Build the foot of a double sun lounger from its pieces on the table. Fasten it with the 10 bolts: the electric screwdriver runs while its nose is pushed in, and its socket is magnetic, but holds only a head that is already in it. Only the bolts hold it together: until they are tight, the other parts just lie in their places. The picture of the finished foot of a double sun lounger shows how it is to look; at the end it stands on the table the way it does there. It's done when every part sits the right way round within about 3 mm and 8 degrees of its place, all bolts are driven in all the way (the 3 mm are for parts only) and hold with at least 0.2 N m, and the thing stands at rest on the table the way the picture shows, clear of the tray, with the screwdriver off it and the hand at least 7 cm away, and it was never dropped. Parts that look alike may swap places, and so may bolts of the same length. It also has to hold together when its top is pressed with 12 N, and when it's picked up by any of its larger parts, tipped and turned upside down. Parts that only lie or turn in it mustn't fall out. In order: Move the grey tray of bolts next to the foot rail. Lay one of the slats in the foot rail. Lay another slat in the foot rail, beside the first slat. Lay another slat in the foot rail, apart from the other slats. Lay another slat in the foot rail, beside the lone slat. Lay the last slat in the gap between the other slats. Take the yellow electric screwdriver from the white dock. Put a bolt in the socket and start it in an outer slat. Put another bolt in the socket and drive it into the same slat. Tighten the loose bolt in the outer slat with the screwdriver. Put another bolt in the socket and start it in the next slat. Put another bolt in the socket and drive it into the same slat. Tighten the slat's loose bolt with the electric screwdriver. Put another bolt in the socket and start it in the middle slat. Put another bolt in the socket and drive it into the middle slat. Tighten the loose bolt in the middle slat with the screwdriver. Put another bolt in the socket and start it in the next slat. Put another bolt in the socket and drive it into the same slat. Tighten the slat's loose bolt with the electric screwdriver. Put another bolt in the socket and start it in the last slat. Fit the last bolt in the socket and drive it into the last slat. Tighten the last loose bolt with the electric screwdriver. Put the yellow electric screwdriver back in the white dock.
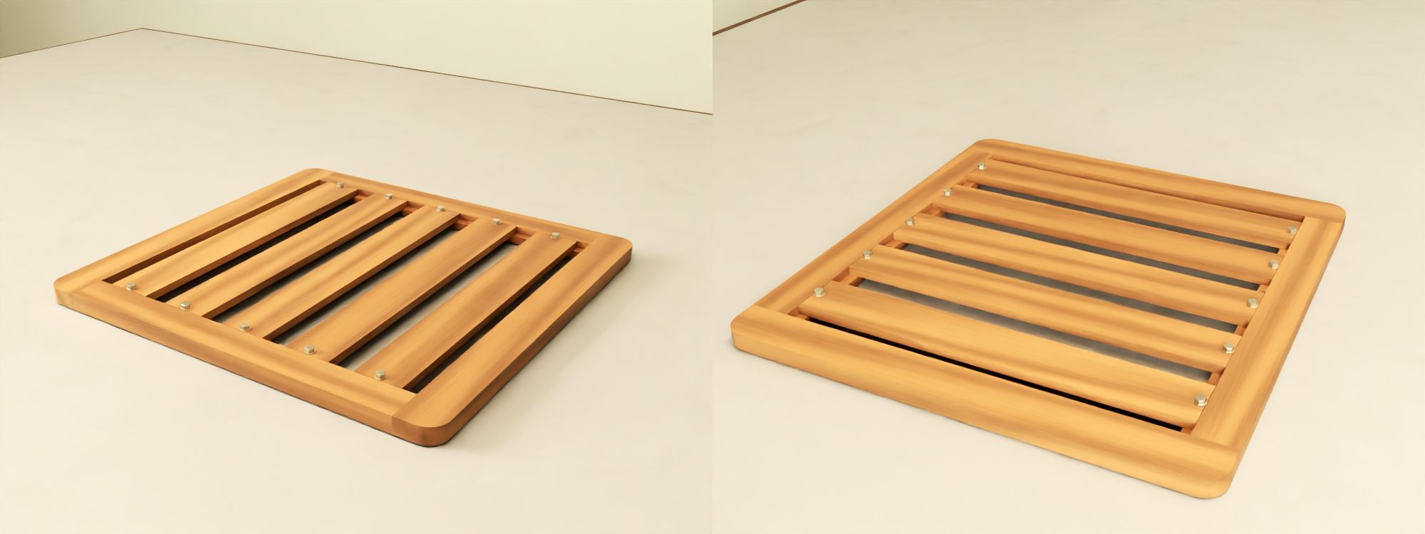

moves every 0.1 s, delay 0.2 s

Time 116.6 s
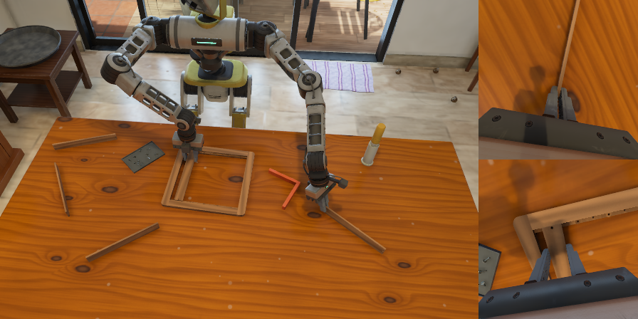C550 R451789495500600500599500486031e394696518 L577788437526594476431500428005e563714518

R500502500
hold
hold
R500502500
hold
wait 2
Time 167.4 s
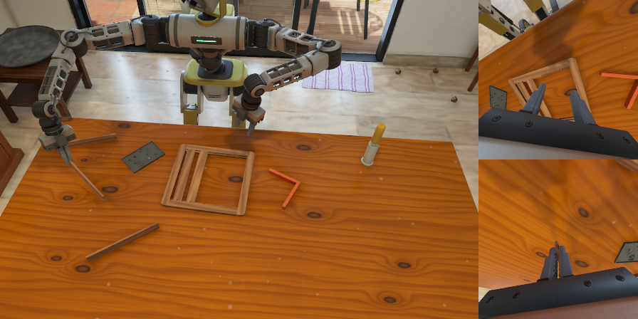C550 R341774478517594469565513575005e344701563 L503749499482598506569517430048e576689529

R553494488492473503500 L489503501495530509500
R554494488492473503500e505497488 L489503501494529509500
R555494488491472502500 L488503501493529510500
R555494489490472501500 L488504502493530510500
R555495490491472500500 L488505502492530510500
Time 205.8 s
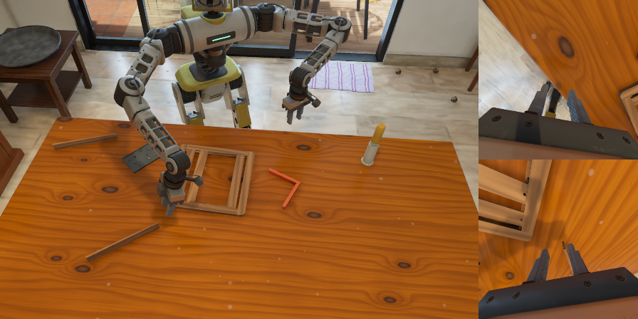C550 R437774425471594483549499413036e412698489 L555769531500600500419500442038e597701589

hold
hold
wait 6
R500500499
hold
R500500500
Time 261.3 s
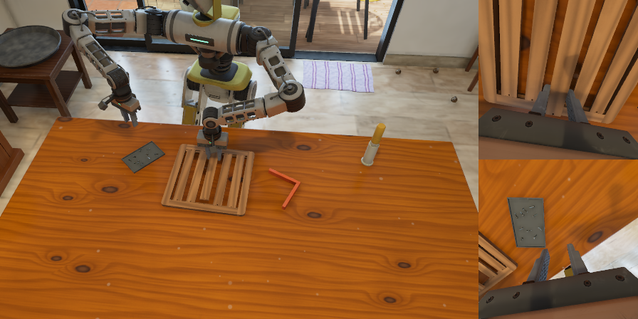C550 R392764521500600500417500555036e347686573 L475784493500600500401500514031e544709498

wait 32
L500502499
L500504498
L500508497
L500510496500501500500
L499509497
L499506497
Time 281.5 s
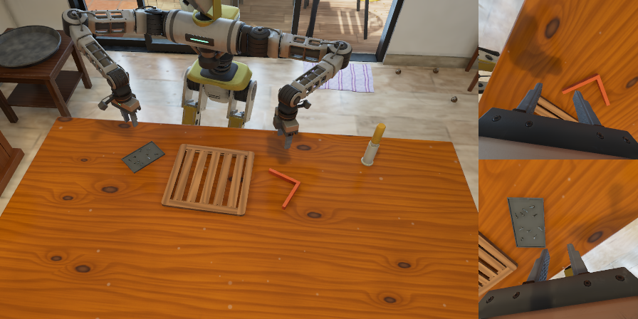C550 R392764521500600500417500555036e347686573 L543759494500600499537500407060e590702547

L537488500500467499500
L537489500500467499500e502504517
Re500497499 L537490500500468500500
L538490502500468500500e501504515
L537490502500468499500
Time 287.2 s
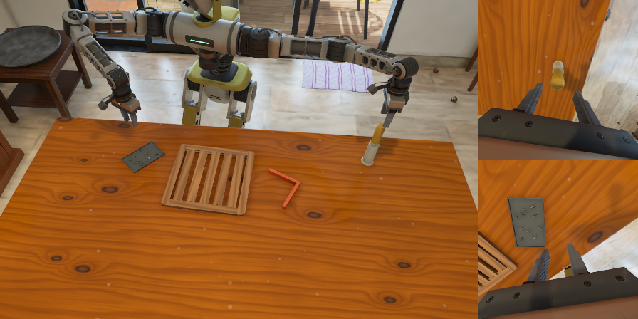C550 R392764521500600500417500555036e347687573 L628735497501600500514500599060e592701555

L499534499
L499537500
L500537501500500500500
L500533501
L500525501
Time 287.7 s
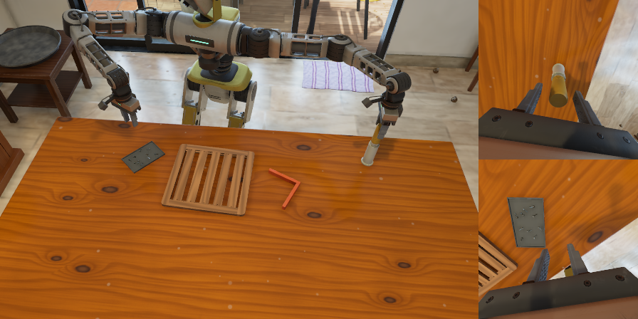C550 R392764521500600500417500555036e347687573 L628749496500600500514500599060e592701558

L500516500
L499509500
L499504500
L500501500
L500500500500500500460
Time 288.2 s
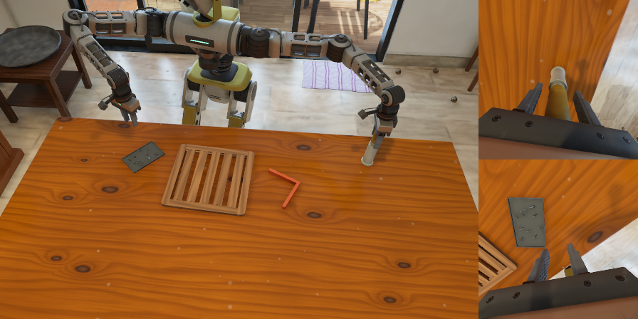C550 R392764521500600500417500555036e347687573 L628761496501600500514500599060e592702559

L500500500500500500460
L500501500500500500460
L500501500500500500490
L500501500500500500490
L500501500500500500490
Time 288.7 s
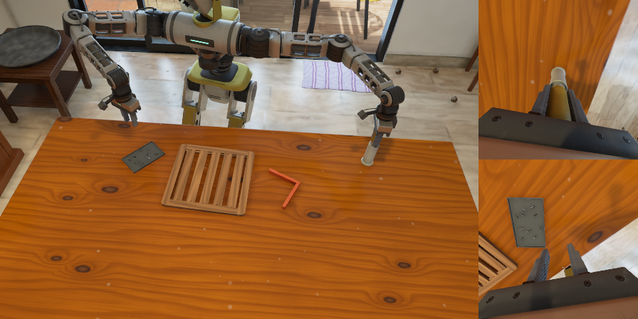C550 R392764521500600500417500555036e347687573 L628761496501600500514500599031e592702559

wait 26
L500499500
L500497500
L500491500e500503500
L500482501
L500472500
L500465500
L499461500
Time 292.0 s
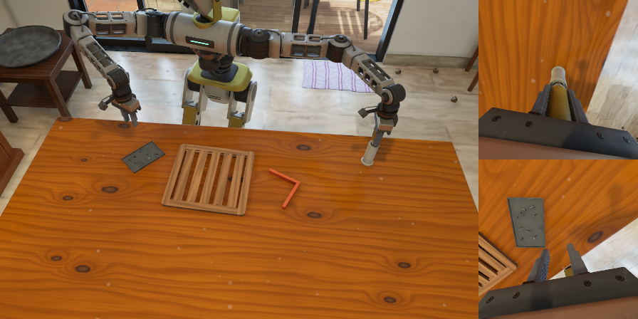C550 R392764521500600500417500555036e347688573 L628758496501600500514500599031e593703559

L499459500
L499459500
L499463500
L499471500
L500481500
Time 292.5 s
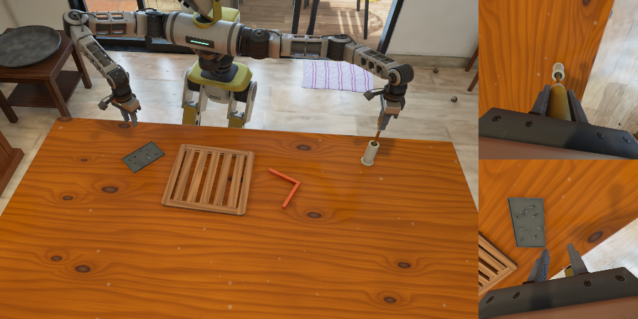C550 R392764521500600500417500555036e347687573 L627736496501600499514501599031e592700555

L500490501
hold
hold
hold
hold
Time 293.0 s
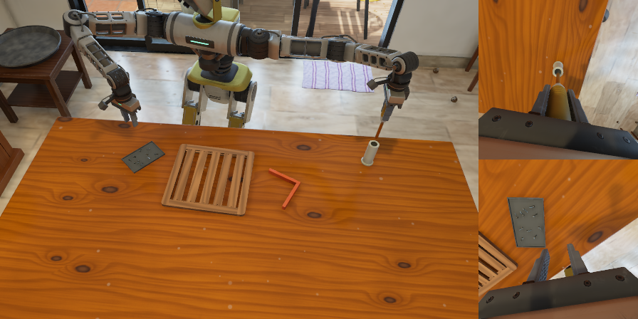C550 R392764521500600500417500555036e347687573 L627729497501600500514500599031e591700553

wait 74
R500500500500500500534
R500501499500498500500 L497499500500503500500
R501501498500494500500 L493499500500507501500
R502502496500488500500 L485500500500514502500
R503504493500481500500 L475502500500521503500e502494514
R504506490500476500500 L468502500500527503500e502488518
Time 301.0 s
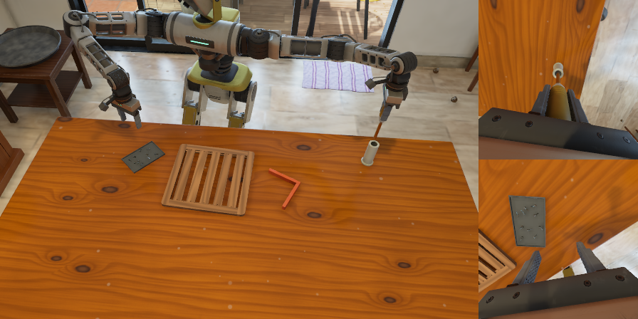C550 R392764521500600500413500550070e347688573 L625729497500600500521501598031e592700554

R505507488500473500500 L464502500499530503500e501485518
R505507487499471500500 L462502499499531504500e499483515
R505507488499470500500 L462502499498532505500e499485512
R504507487500471500500 L462501499498533505500
R505508488500472500500 L462502499497532504500
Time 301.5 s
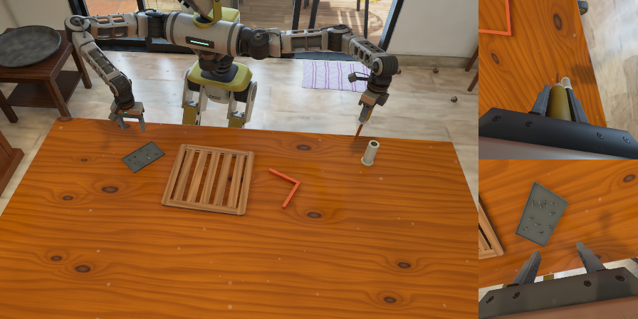C550 R395768514500600500400500499070e350690566 L605731496493600500571504570031e592693563

R505508488500472500500 L462502498497531504500
R504507488500471500500 L462502500496532504500
R504507488500473500500 L461503500496532505500
R504506489499475499500 L461503500496531505500
R503505492499481499500 L462503500496531504500
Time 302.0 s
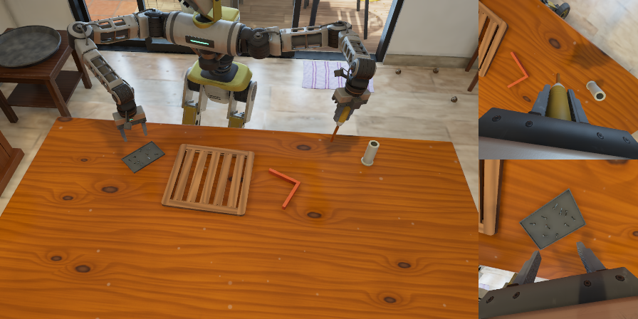C550 R397771508500600500411500454070e353692561 L587732495487599500596512524031e592692565

R501503495500487500500 L463502501495530504500
R501502498 L463502500494531505500e500507496
R500500499500498500500e502497499 L464503500494531505500
L463502500494531504500
R500499500 L463501500493530504500
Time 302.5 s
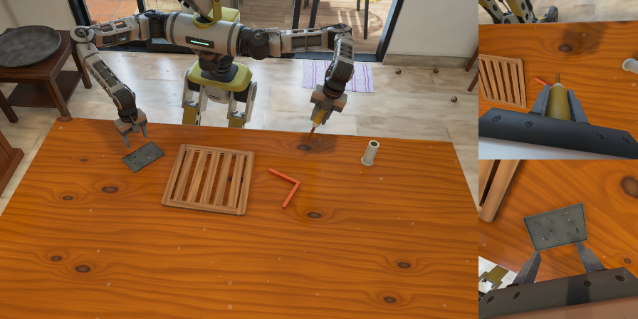C550 R398774505500600500426500433070e355695558 L567734495480598501592519466031e592694564

L463502500492531504500
L463503499492531505500
L462502499492531505500
L462502499492530505500
L462502499491530504500
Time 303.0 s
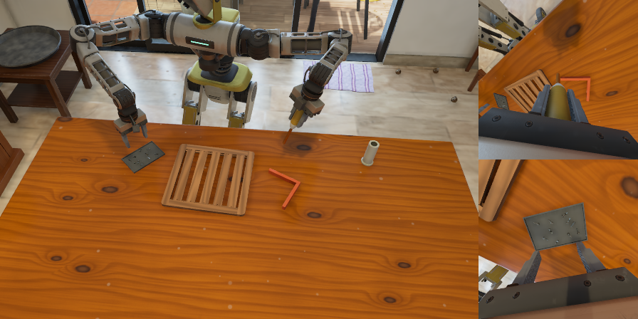C550 R398773505500600500426500433070e355693557 L545736495473596501552516416031e592697557

L462502499490530504500
L463503500490530505500
L464503501490530505500
L464503501490529505500
L464502500490529504500
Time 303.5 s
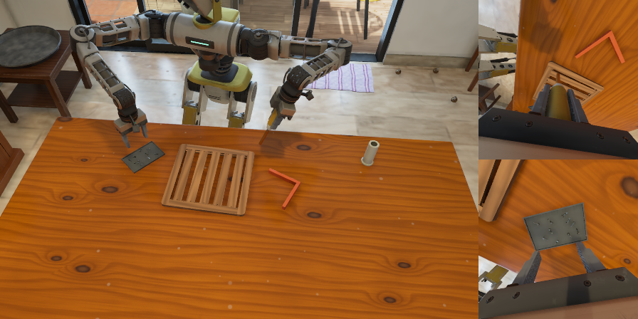C550 R398773505500600500426500433070e355693557 L527738494467594501504502400031e590700549

L463502500489529504500
L463502500488529505500e490505476
L462502500488529505500
L463502500487529505500
L463502500487529505500e485506475
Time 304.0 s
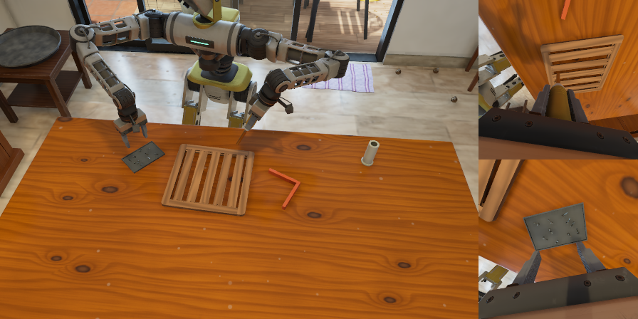C550 R398773505500600500426500433070e355693557 L507739494461592502452481414031e586704536

L463501499487528505500
L463501500486528505500
L463502501486528505500
L464502501486526505500
L466501500487524504500e480506479
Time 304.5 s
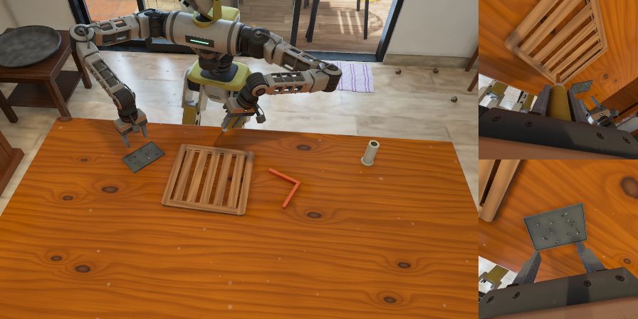C550 R398773505500600500426500433070e355693557 L487741494454589502419459457031e577708523

L474501500490519503500
L484500500493512502500
L493499500496506502500
L498499500
hold
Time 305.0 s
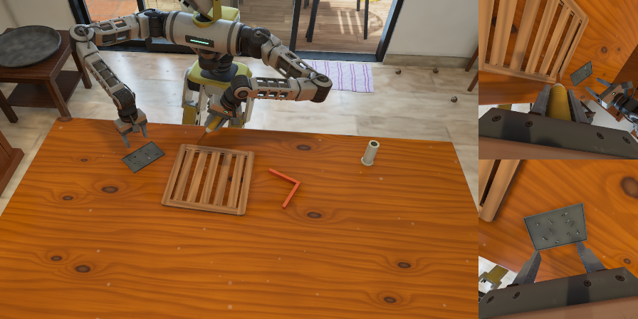C550 R398773505500600500426500433070e355693557 L473741494450587502413450495031e568712513

hold
L500499500
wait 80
R501501500500499500460
R503504500500495500460
R505509499500491500460
R508514498500485500475
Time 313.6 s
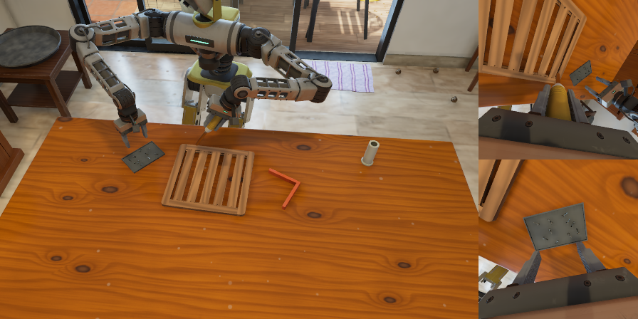C550 R398773505500600500426500432064e355693557 L473741494450586502414450496031e568712513

R510518497500483500500
R510519497499484500500
R507517498500487500500
R503512500500492500500
R502506500
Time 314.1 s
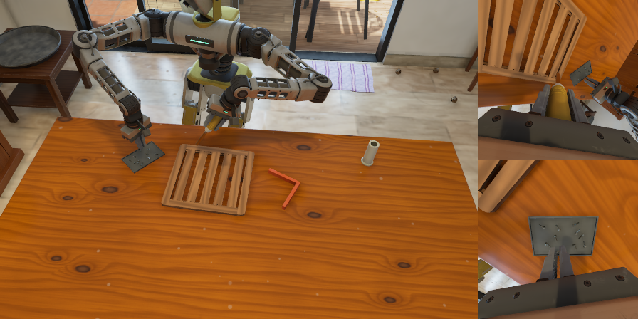C550 R403781504500600500445500416007e358697553 L473741494450586502414450496031e568712513

hold
hold
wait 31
R500501500
R500503500500502500500
R500506500500504500500
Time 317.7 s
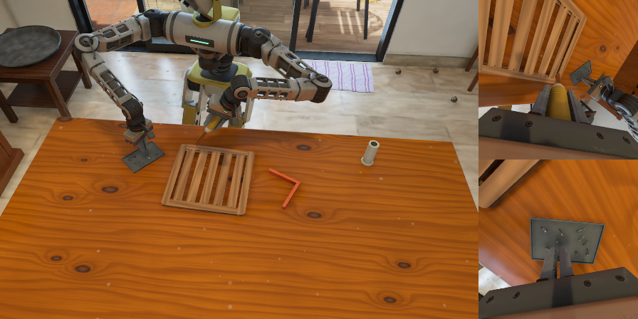C550 R404784504500600500451500413007e359699552 L473741494450586502414450496031e568712513

R499508500500506500500
R499508501500506500500
R500507501500505500500
R500507500
R500506500500501500500
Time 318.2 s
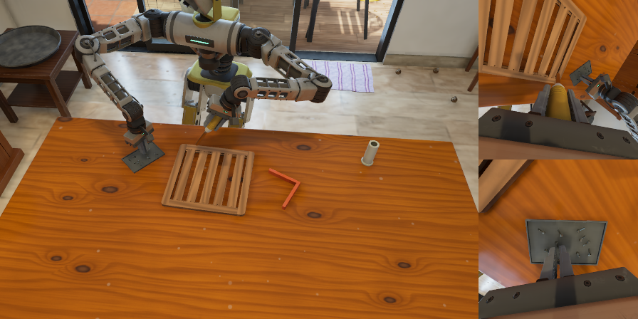C550 R403787504500600500445500417007e359700552 L473741494450586502414450496031e568712513

R500505500
R501504500
hold
R500501500
R500500500500500500493
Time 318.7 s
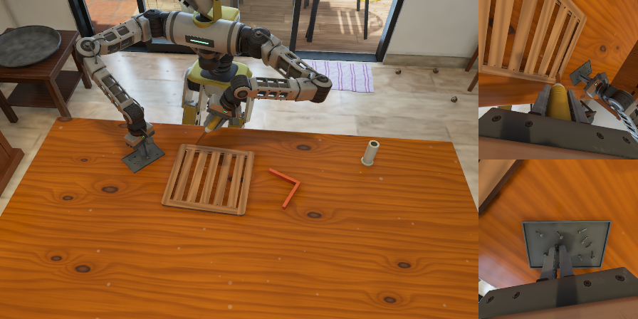C550 R404790504500600500443500418007e360702551 L473741494450586502414450496031e568712513

hold
hold
hold
hold
hold
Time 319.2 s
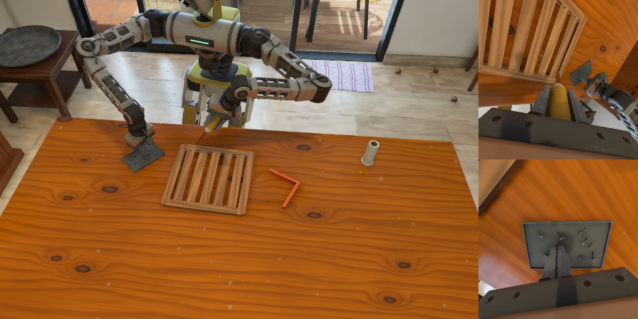C550 R404791504500600500443500418002e360702551 L473741494450586502414450496031e568712513

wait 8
R500498500
R500494500
R500489500500499499500 L497499501
R500485500499498497500 L491499501
R500485499499496491500 L480499501
R500487498498492484500 L469499502
R500491498497489478500 L460499503
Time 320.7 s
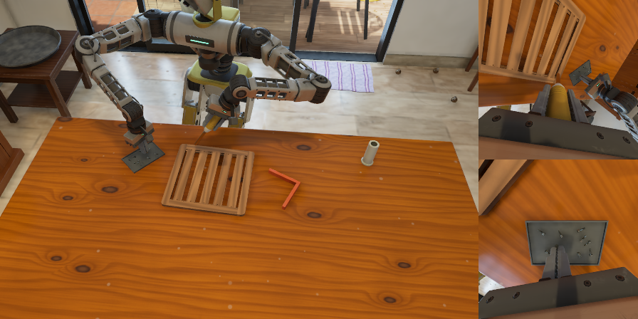C550 R404786504502600500444501417002e358700552 L471741494450586502414450496031e567712512

R499494498495487474500 L455498504e459500476
R499495497493487472500 L454498504
R499495496492487472500 L454498505
R499494496490487472500 L454499504
R498493496489488471500 L454500503
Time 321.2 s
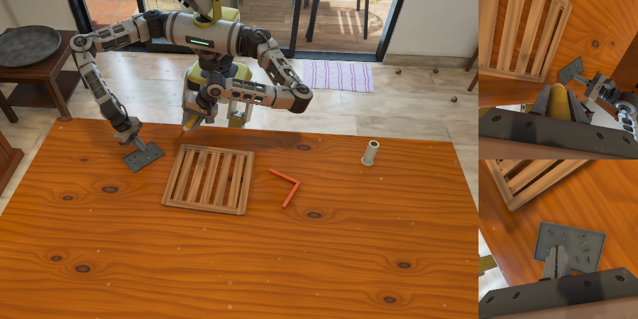C550 R404782503541591497464513408002e349708565 L450741495450587502413450496031e548713500

R498493496488489472500 L456500503
R498493496488491475500 L459501503
R499495498490494480500 L466505502
R499496499493496487500 L474510501
R500498499495498493500 L484512500
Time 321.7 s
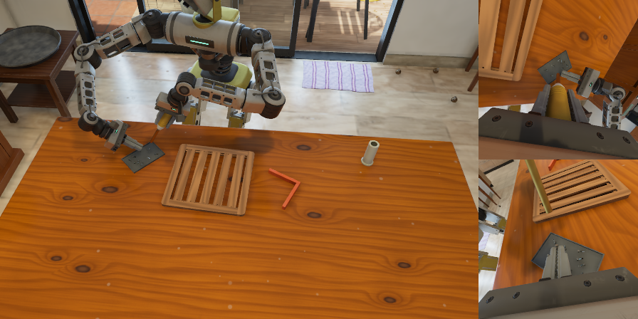C550 R402778501581559495490506401002e348723571 L427741497450586502414450496031e524713494

R501499499498499497500 L491508499
L496504499
hold
hold
hold
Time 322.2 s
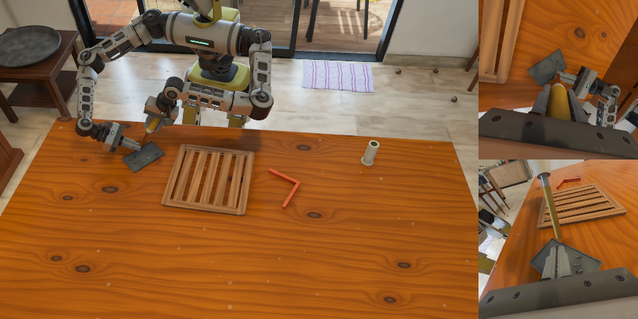C550 R402777500588547494494500400002e350727571 L418746497449586502414450496031e517715494

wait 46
L500500501
L500502503
L500504505
L500504505
L500503504
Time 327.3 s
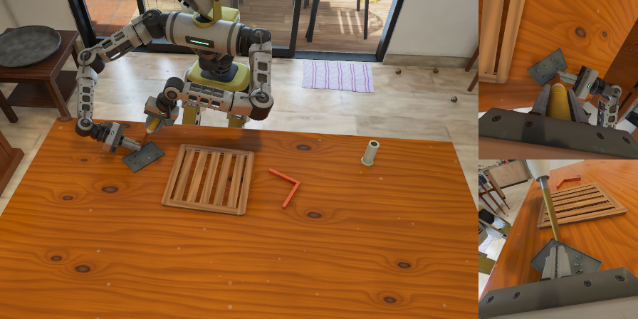C550 R402777500588547495494500400002e350727571 L418747498450586502414450496031e517715494

R499499500 L499502502
L499501500
L498502500
L498502500
L498501500
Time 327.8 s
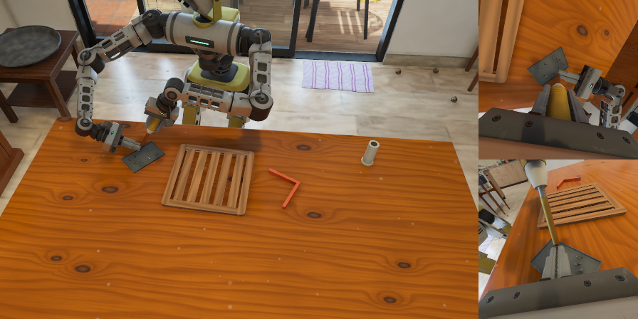C550 R402777500588547495494500400002e350727571 L418749499449586502414450496031e516716494

L498501500
L497502500
R501499500500500502500
R501498500500500506500 L498503500
R501497500500500510500 L498504500500500500500
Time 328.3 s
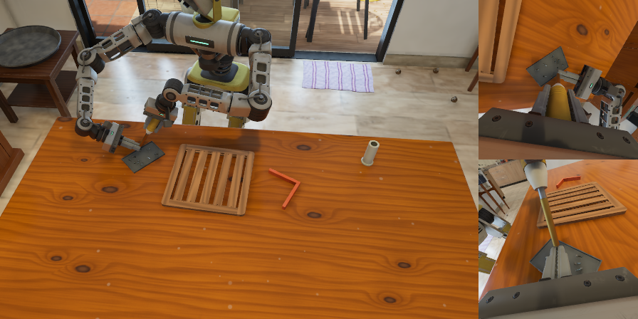C550 R401777500588548494493500400002e350727571 L417749499450586502414450496031e515717494

R500497499501499511500 L497505500
R501497499501499510500 L498505500
R502496500500500507500 L498505500
R502496500500500503500e498492499
R502496500 L500501500
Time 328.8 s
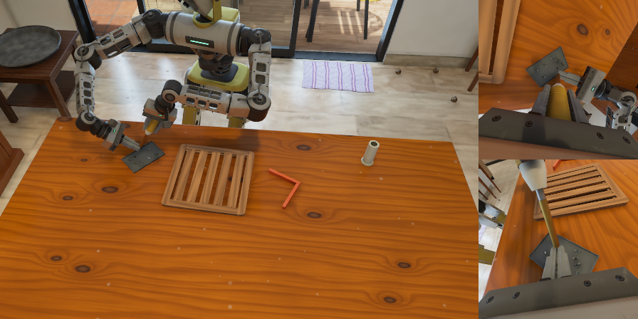C550 R401777500576564495494500400001e348721571 L416751499450586503414450496031e515717495

L502499500
L502498500
L502498500
hold
hold
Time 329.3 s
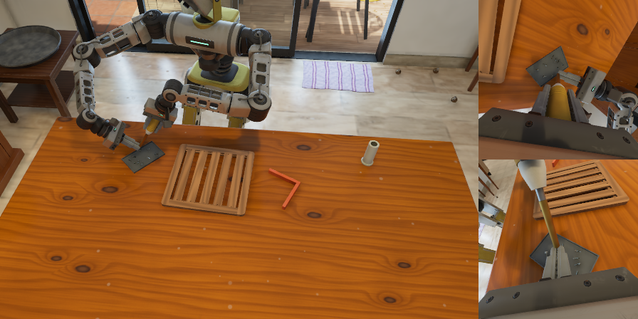C550 R401777500576565495494500400001e348720571 L416750499449586503414450496031e515717494

hold
hold
hold
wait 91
R500500500500500500514
R500500500500500500508
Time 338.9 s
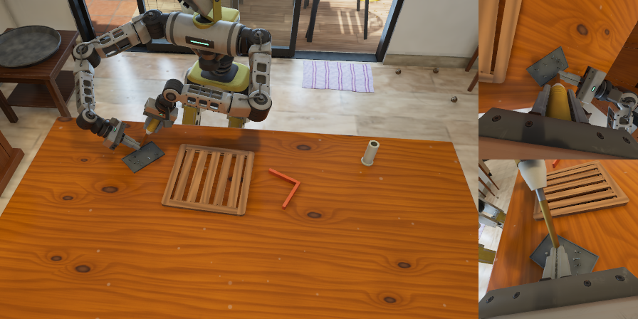C550 R401777500576564495494500400001e348720571 L417750499449586502414449496031e515717494

hold
hold
hold
hold
hold
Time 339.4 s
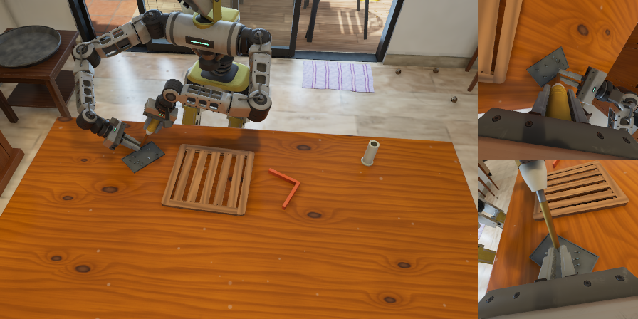C550 R401777500576564495494500400008e348720571 L417750499450586502414450496031e515717494

R498498500 L501497500
R496496501 L503494501
R493495502500500503500 L509491501500500498500
R492494503500500507500 L516489502500500496500
R495498505500499514500 L526491503499500491500
R501504507500498521500 L536494506499500485500
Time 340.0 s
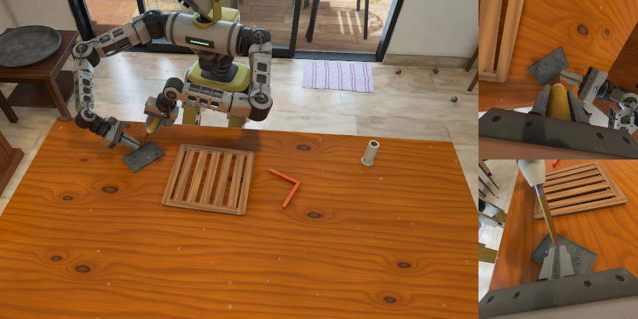C550 R399775501574567495494500400008e347718572 L419747499451587502413452496031e517715494

R506509509500498527500 L544498508498500479500
R508510510500497530500 L550501509498500476500
R509511510501497530500 L548505510498500478500
R509511510501497530500 L541509509499500481500
R507511509501498527500e517482472 L528513507499500486500
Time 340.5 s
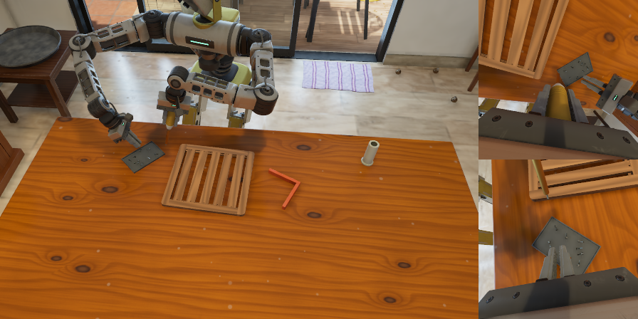C550 R400778504544590497498498400008e347710569 L438746503478597500403478497031e520707493

R504510507501498522500 L516514505499500491500
R503509504501499514500 L508512503
R502508503500499507500 L503508501
R501504502500500503500 L500504500
hold
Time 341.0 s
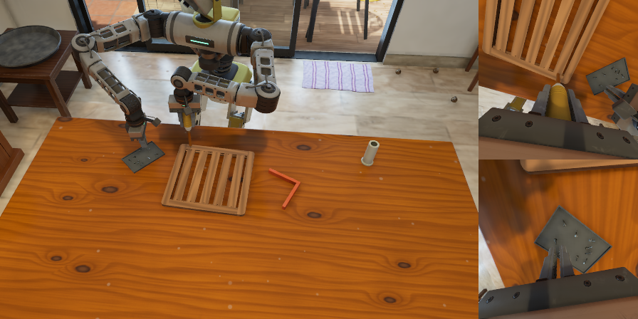C550 R404783509503600500502500400008e355702557 L451752506499600498400499497031e522706493

R500500500
hold
hold
hold
hold
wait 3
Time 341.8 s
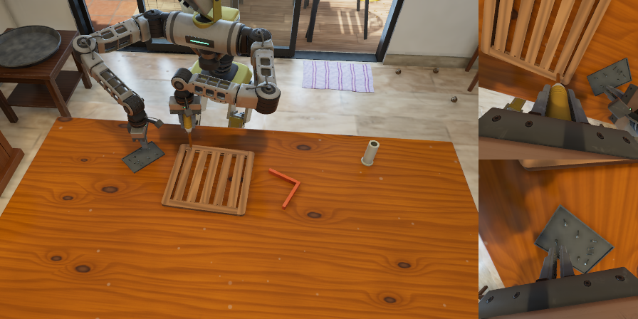C550 R404784509500600500502500400008e355703556 L451753506499600498400499497031e522707493

hold
hold
hold
hold
hold
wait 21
